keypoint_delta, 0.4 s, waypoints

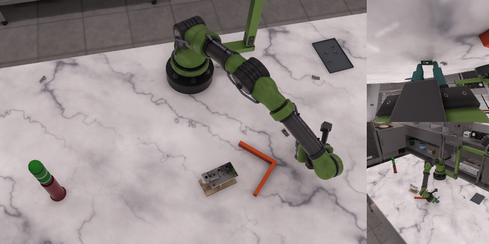R 383 1069 543, 3 74 68, -100 0 4, 27. Camera 1096, 0 86 50, 100 0 0

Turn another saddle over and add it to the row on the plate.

R473528474537435532593435542
